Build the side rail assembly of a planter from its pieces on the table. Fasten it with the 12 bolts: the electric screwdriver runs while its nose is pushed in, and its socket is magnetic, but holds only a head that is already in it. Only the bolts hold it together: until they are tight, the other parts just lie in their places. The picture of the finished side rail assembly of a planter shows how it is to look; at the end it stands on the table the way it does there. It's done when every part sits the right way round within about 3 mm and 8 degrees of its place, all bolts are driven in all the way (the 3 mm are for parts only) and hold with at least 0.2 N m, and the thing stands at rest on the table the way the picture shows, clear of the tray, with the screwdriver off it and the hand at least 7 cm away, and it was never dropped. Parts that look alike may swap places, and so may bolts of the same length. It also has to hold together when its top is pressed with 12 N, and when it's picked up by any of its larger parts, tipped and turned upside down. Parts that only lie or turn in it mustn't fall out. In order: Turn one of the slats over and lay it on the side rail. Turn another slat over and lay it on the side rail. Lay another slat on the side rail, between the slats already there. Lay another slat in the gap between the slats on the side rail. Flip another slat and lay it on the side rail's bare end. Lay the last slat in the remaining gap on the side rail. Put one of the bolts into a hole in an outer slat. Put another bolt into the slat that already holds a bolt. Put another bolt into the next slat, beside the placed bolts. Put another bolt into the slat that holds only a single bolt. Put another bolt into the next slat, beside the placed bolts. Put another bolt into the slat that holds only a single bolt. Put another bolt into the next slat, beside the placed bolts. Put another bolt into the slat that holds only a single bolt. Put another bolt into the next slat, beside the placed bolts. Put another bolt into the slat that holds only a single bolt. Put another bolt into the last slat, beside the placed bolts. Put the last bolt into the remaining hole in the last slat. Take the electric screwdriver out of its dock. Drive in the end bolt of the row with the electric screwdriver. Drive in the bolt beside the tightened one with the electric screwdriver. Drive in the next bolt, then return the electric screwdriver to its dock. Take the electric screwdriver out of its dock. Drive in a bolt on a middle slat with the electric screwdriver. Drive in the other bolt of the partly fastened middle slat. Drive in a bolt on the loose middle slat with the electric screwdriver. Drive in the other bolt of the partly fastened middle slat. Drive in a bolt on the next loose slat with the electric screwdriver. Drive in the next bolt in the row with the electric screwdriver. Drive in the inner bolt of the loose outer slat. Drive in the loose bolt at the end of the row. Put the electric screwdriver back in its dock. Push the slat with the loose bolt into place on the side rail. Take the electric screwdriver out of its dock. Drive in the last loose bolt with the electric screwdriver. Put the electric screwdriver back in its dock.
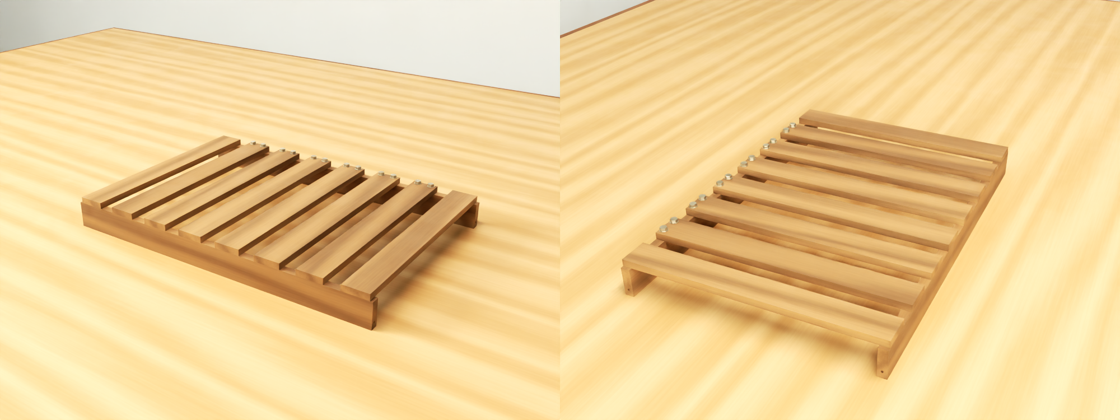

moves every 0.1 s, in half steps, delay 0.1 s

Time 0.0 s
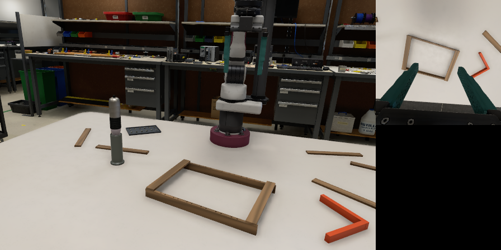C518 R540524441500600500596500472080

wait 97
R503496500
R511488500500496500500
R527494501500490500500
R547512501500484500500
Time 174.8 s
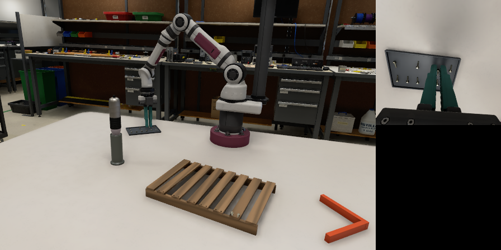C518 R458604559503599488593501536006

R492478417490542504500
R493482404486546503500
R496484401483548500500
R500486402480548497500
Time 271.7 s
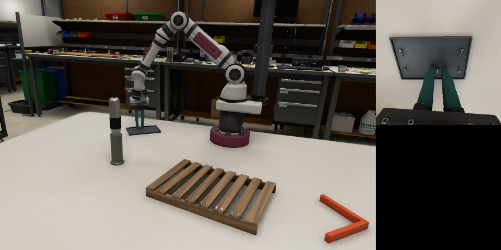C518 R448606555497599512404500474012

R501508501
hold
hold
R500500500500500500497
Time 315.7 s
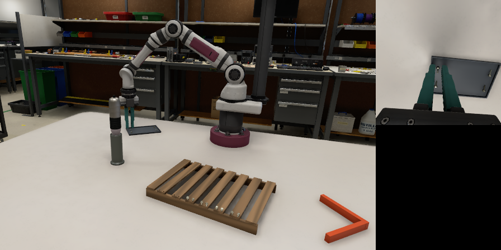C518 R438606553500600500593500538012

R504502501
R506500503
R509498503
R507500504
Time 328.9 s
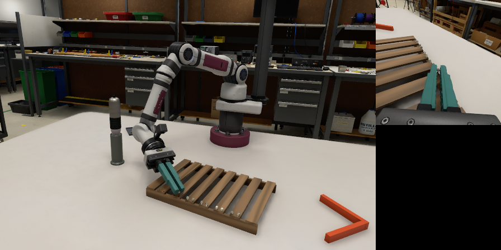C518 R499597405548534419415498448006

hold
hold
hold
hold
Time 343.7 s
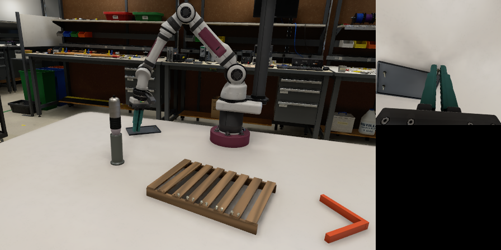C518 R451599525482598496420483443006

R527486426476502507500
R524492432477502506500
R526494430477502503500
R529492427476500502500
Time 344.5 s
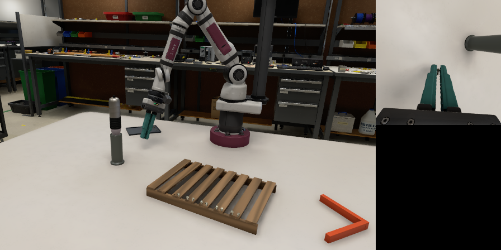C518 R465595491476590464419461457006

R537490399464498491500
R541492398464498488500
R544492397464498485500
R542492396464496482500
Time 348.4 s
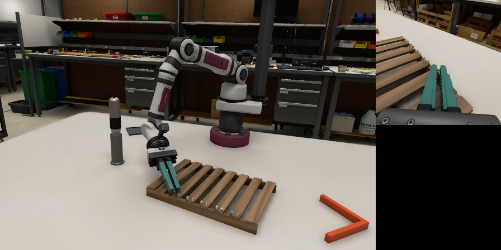C518 R497597406534535413407501464006

hold
hold
hold
hold
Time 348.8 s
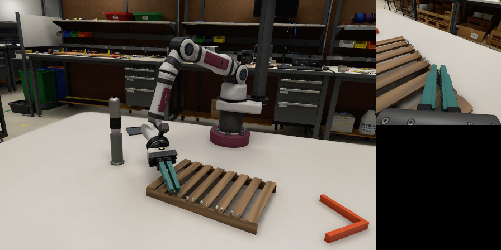C518 R497597406534535413407501464006

hold
hold
hold
hold
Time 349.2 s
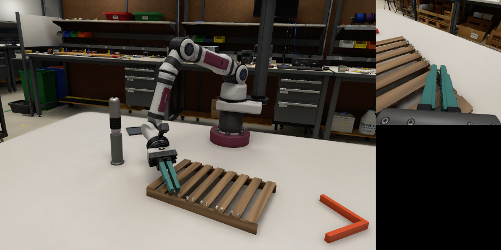C518 R497597406534535413407501464006

hold
hold
hold
hold
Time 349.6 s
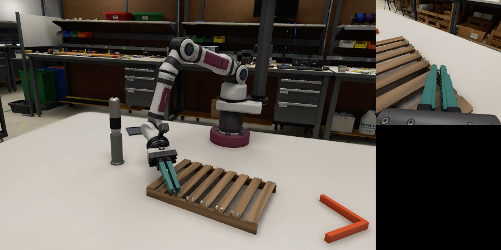C518 R497597406534535413407501464006

hold
hold
hold
hold
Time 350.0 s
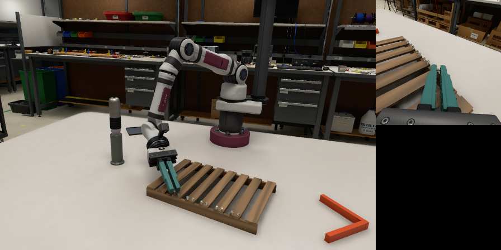C518 R496597406534535413407501464006

hold
hold
hold
hold
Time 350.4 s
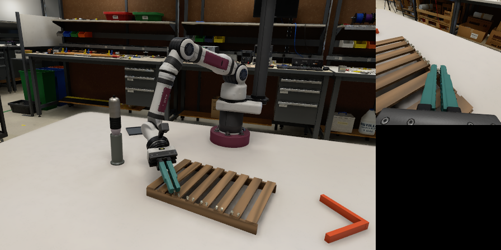C518 R497597406534535413407501464006

hold
hold
hold
hold
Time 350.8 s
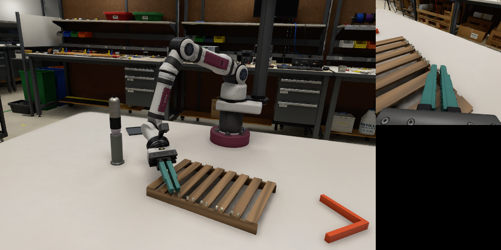C518 R497597406534535413407501464006

hold
hold
hold
hold
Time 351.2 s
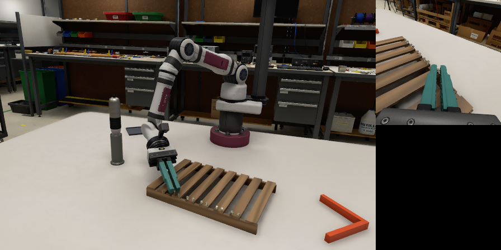C518 R497597406534535413407501464006

hold
hold
hold
hold
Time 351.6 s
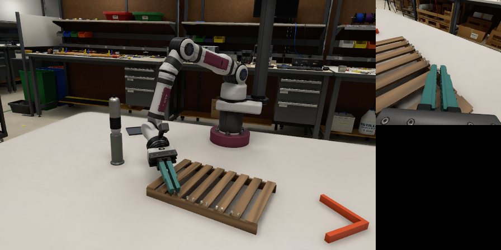C518 R497597406534535413407501464006

hold
hold
hold
hold
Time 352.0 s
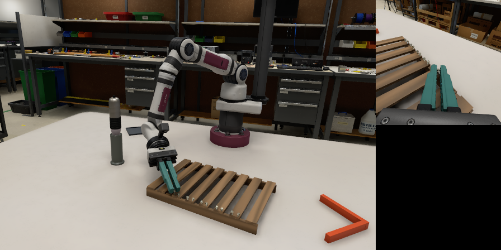C518 R497597406534535413407501464006

hold
hold
hold
hold
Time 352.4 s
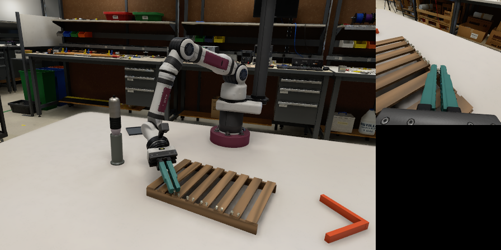C518 R497597406534535413407501464006

hold
hold
R499504499
R499508499500500500506
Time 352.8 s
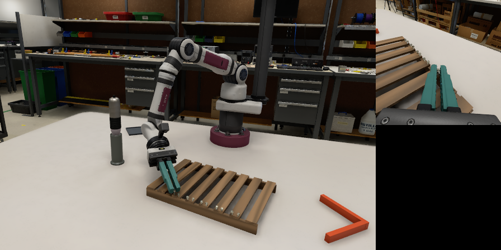C518 R496598406534535413407501464006

hold
hold
hold
R499498501
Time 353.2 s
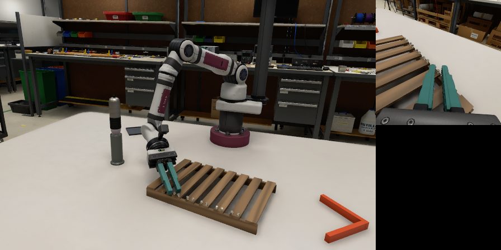C518 R496598406534535413407501464012

R497490503
R494480509500500503500
R485476524503504508500
R470478543507508515500
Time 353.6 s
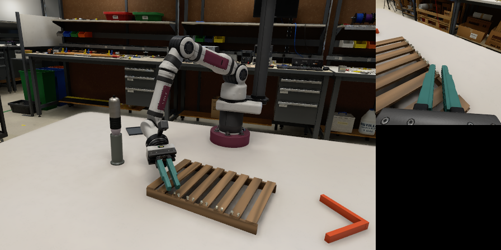C518 R494594409532537412406499465012

R457486561510510521500
R452492576513512524500
R452496584516512527500
R453498588519510527500
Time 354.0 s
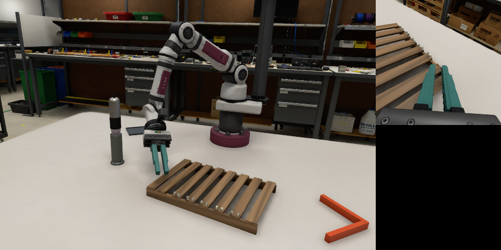C518 R483592428514551415405482474012

R453500591520510525500
R455500593520510522500
R459502594522510521500
R465504594524508521500
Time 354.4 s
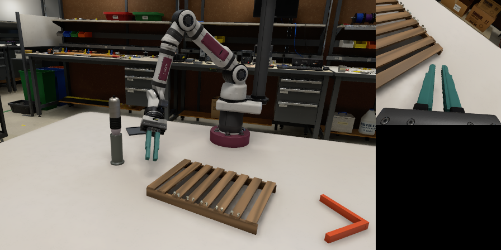C518 R474591448498564423407470478012

R469506592526508519500
R472508592526508517500
R475506595527506512500
R479504597528506511500
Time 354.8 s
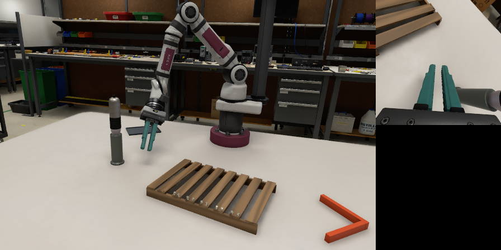C518 R468592466488574434410464477012

R482504596528506511500
R483508598528504508500
R486510601530504507500
R489508603530504504500
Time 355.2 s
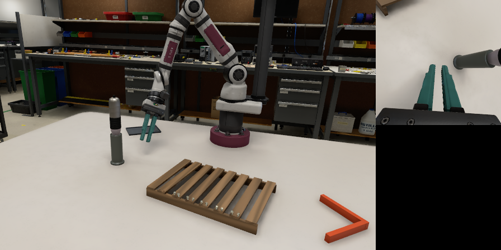C518 R465593491480586453411463472012

R489506603530502501500
R487506602530502501500
R493510602530502498500
R502512605528502494500
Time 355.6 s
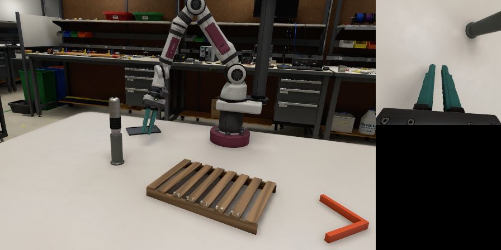C518 R463594510480593469411469466012

R507512605527502493500
R509514603527500490500
R511516603527500487500
R516518602525500485500
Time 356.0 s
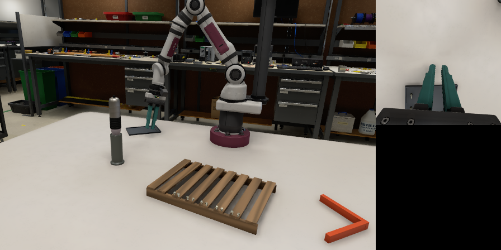C518 R465597533486598485409482462012

R516520590521500484500
R515522579518500484500
R514522561515500487500
R511524544510500490500
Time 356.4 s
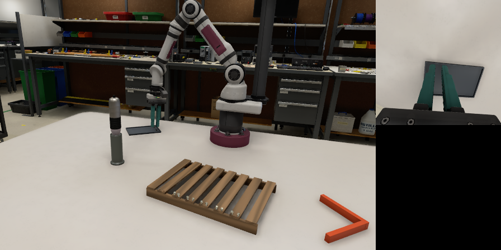C518 R468601549497600497408496460012

R506520525507500493500
R500516511
hold
hold
